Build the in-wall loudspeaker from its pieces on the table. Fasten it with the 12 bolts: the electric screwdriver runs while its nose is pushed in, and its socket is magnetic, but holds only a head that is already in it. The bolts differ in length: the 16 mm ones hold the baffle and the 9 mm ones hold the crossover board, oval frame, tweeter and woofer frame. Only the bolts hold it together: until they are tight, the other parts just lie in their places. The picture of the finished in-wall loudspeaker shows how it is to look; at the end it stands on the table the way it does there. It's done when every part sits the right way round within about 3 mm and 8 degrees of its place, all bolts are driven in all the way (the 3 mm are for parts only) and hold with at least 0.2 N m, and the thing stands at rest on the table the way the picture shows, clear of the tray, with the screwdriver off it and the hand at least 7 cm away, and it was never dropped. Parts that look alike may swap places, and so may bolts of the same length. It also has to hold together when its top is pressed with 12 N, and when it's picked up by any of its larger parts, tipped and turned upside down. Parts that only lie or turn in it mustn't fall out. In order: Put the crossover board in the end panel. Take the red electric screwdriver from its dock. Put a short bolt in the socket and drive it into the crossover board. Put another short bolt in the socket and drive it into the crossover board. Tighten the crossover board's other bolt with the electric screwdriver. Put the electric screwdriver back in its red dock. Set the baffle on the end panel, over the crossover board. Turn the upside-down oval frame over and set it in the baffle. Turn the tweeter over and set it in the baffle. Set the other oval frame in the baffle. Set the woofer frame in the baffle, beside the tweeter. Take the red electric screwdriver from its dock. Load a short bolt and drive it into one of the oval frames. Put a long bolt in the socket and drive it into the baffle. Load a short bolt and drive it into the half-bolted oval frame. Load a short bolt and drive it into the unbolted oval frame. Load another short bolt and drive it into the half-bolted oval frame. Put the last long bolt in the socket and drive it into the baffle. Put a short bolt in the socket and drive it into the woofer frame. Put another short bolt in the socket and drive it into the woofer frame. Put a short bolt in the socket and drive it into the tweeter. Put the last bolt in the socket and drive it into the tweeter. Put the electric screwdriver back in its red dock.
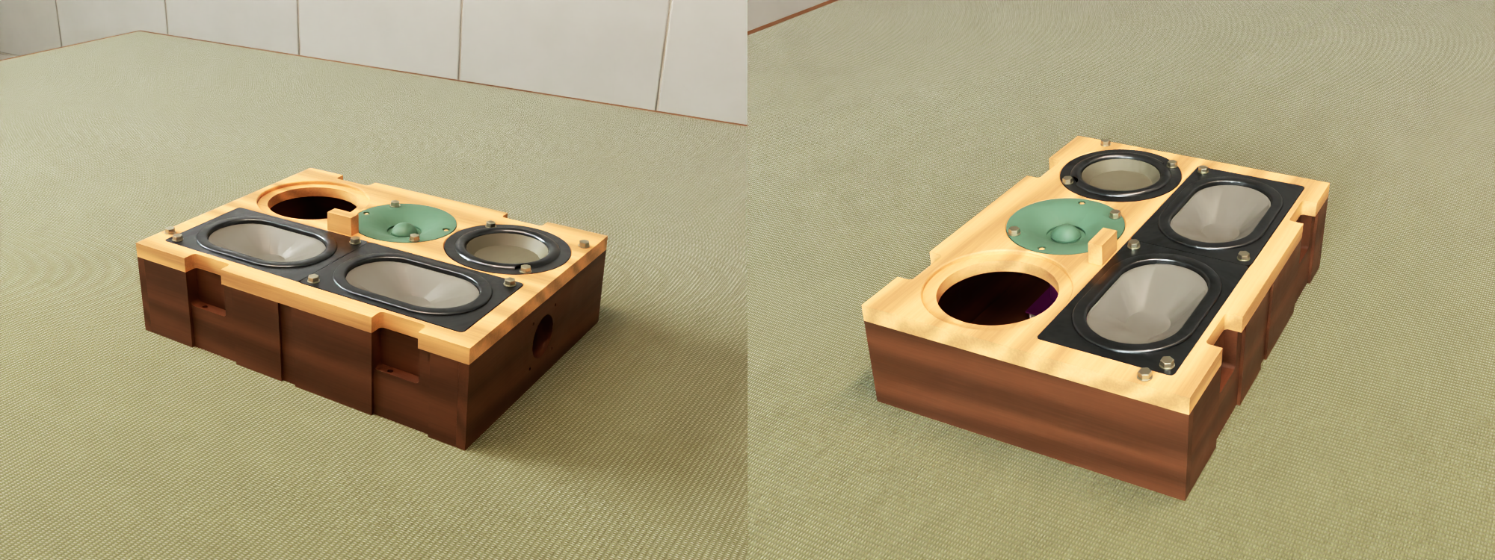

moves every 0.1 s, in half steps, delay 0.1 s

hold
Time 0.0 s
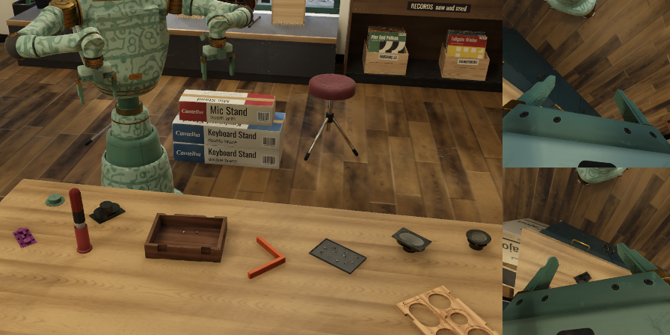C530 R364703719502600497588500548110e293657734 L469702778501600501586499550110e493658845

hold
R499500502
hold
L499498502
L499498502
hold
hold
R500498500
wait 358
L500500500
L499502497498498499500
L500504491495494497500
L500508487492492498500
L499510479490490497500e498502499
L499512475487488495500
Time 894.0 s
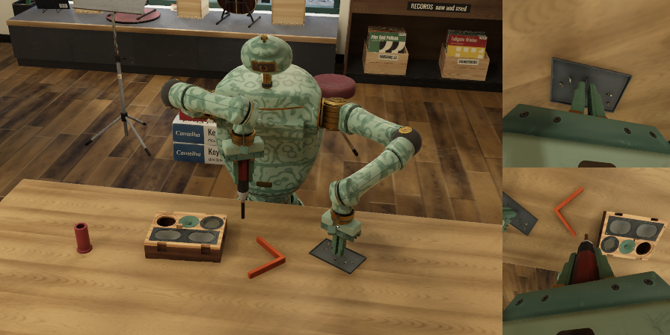C530 R494713592499600503404500473032e444664642 L567766580499600501423499564007e622695627

hold
hold
L501498503
L501498503
L501498503498500499500
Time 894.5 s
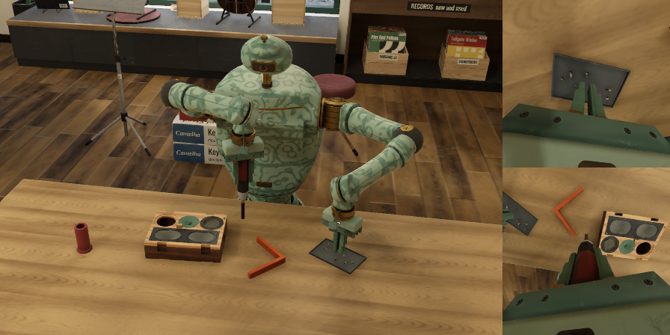C530 R494713592499600503404500473032e444664642 L567765581499600501423498564007e622694627

hold
hold
L500498500
hold
hold
hold
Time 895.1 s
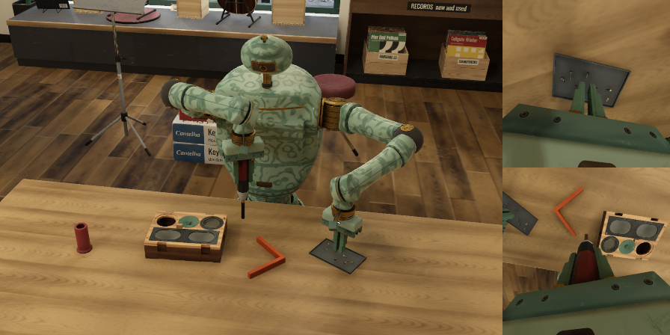C530 R494713592499600503404500473032e444664643 L567765581499600500423499564007e622694627

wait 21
L500502500500498500500
L499518497500494500500
L496530494500490500500
L497528496500492500500e492508494
L499518497
L502510501
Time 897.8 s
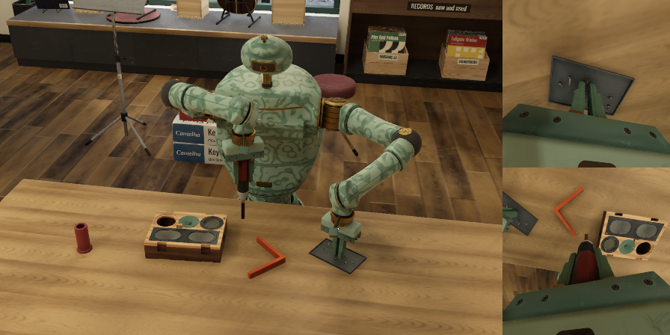C530 R494713592499600503404500473032e444664643 L567771580499600501420499559007e620696626

L501508503
L501502503
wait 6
L500502504
hold
hold
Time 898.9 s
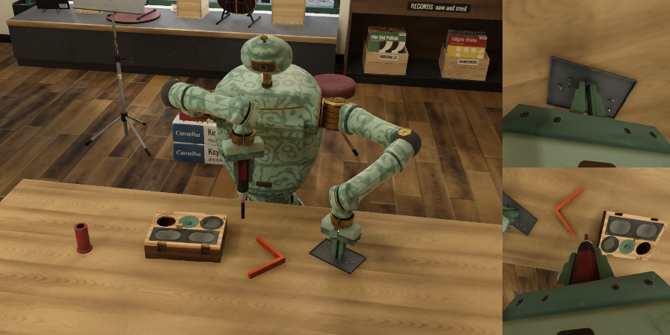C530 R494713592499600503404500473032e444664642 L567771580499600500420499559007e620697626

L500502504500500500497
hold
hold
hold
L501502503502500501497
hold
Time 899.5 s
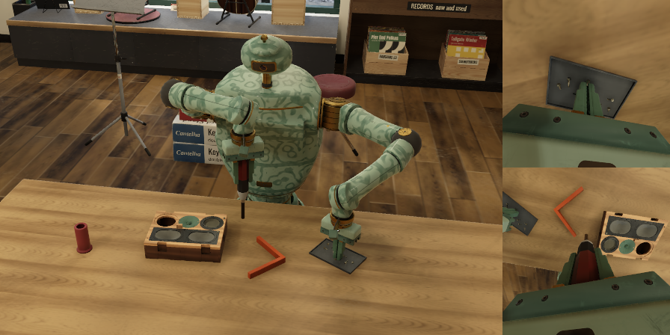C530 R494713592499600503404500473032e444664643 L567771580499600500420499559002e621697626

hold
L501502503500500500504
hold
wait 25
R501496503
R504496506500502500500 L501498503
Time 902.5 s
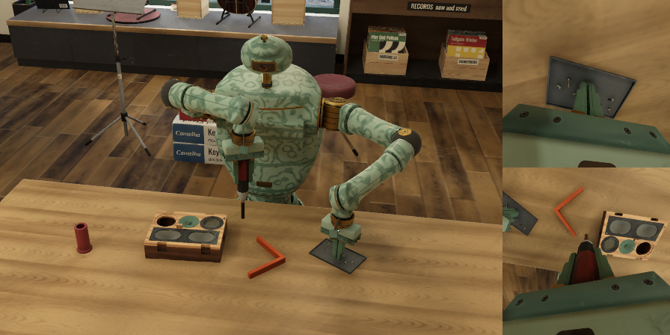C530 R494713592499600503404500473032e444664643 L567771580499600500420499559002e621697626

R511494510500504500500e499504497 L501492503
R520490517498506499500 L495482504501502503500e502492501
R529488526498508499500e510496503 L486472506501504507500
R536490534500510500500 L467474517505512521500
R543480538500510500500 L445468524508522538500
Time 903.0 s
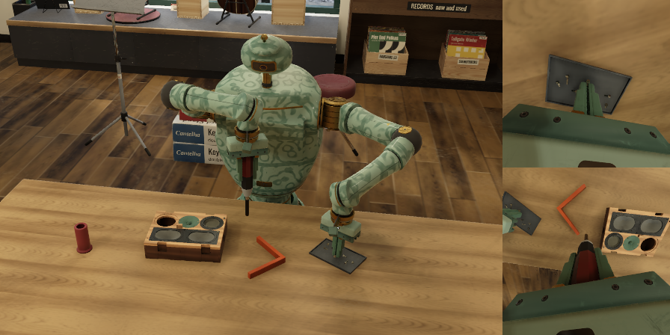C530 R499712596500600502402500478032e445664643 L565768581495600501421495561002e622697627

R544480545500510500500 L422470539507530553500e519518519
R537490537500510500500 L406476546506534566500
R524500524e511502497 L398476545503536573500
R514510512502504501500 L398478542499534576500
R506508505 L398474542495532576500e509560514
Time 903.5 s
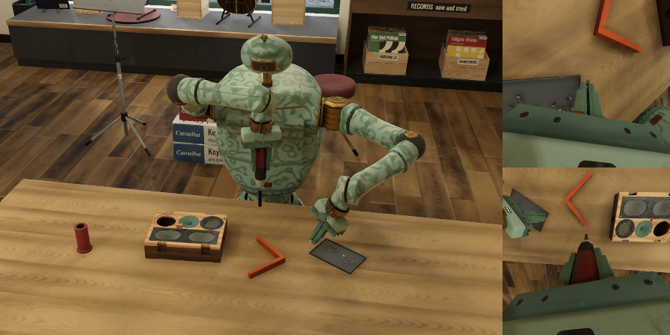C530 R508710604500600502401500485032e448663643 L543761591448584514454459579002e627707630

R502504505 L399468547491528579500
R499502506 L402466551487524579500
R499504502 L406470546486520576500
L421470536487514565500
L441470528489508553500
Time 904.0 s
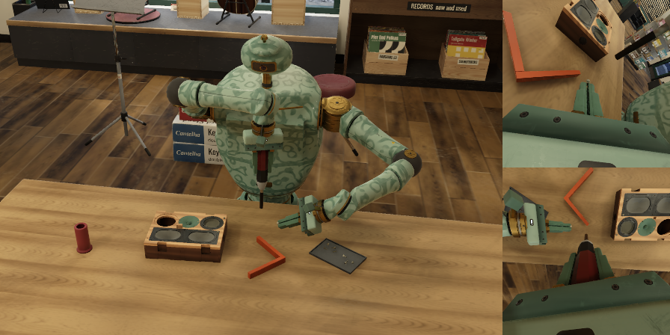C530 R508712605499600503401500486032e448663642 L521754602413544524501452588002e626721632

L463474519492504532500
L481482511496502516500
L493488505499500506500
L498492504
hold
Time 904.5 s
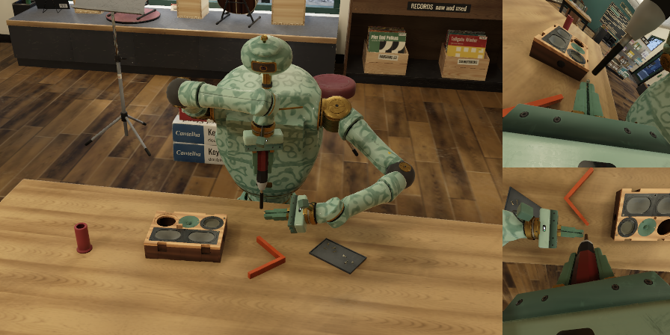C530 R508712605499600503401500486032e448663642 L513748606406521526516459590002e623730634

L499498502
hold
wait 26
R500498500498502499504
R507500499498528499500
R515506497500562500500
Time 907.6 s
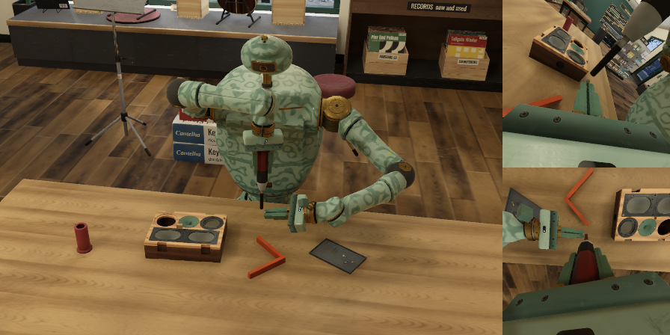C530 R508712604500600502401500489032e448663642 L512748606406521526516459590002e623730634

R514508498500584500500
R504508500500586500500
R499504502500522500500 L499496502
R499500502500442500500
R500498500499392502500 L502496501
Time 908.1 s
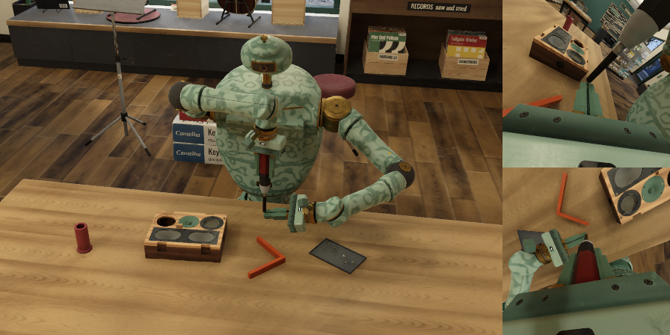C530 R511714604501600503405500531032e450665641 L512748606406521526516459590002e623730634

R503498499499380502500
R501498498499378502500 L501496503496500503500
R500498500497382501500 L499498502492500503500
R500498500498418499500 L500498500483500502500
R500498500498468499500 L500498500475502505500
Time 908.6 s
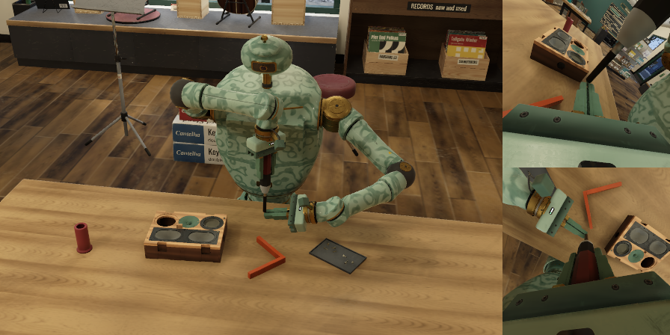C530 R511714603498600502425500434032e451664642 L512748606406521525516463592002e623730634

R500498500498532499500 L500498500470502507500
R499500502498586499500 L499498497468500506500
R499498502497614501500e496510495 L499498497468500506500
R499498502497620501500 L499498497470500505500
R499498502497620501500 L501500498478500504500
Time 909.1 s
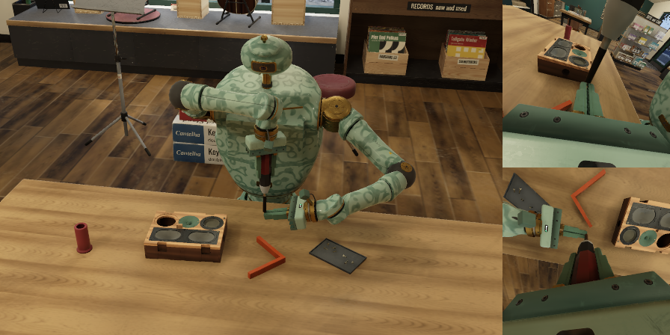C530 R511714603500600503402500482032e450665641 L512748605405523520518490598002e624731635

R499498502499618502500 L500498500487500503500
R498498504499582502500
hold
R501498503499468502500
R502498501499414502500
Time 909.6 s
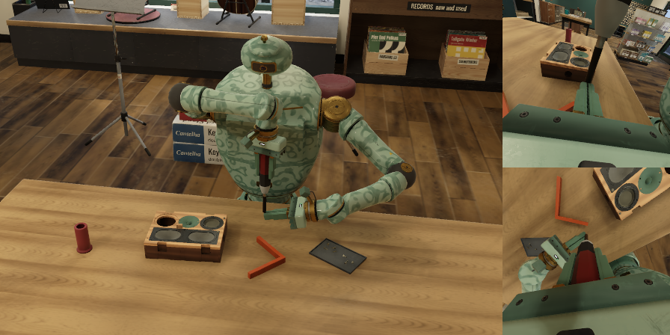C530 R511715605501600502412500547032e450666641 L512748605404523518518498598002e624732636

R502498501499386502500
R502498501500380500500
R502498501498380499500 L499498502
R502498501498382499500
R502498501498418499500
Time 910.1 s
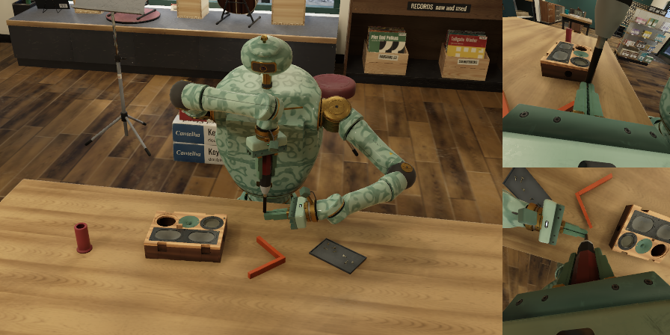C530 R511715603498600502414499449032e451665641 L512749605404523517517498598002e624732636

R502498501499464497500
hold
hold
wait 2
R502496501498500499490
R502494501
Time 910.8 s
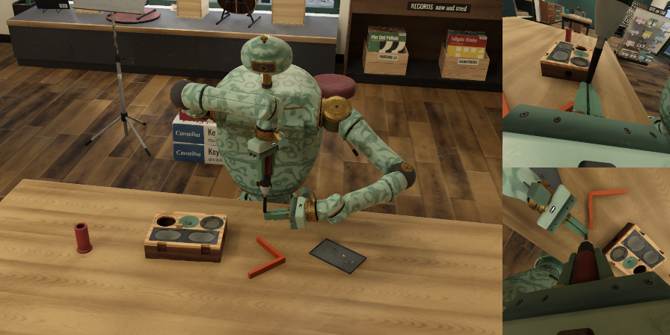C530 R511715603498600502430499429032e451664642 L512749605404523518518498598002e624732636

R501492503
R501494503499500497500
hold
hold
R502494501
hold
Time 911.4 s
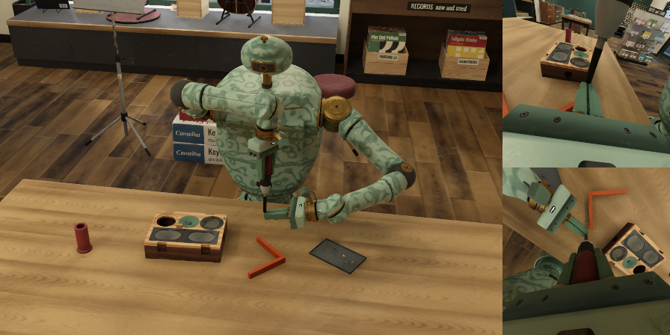C530 R511714603497600501430499429032e451664642 L512748605404523518518498598002e624732636

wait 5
L499502502498500499514
L499502502498500499508
hold
L499498502
hold
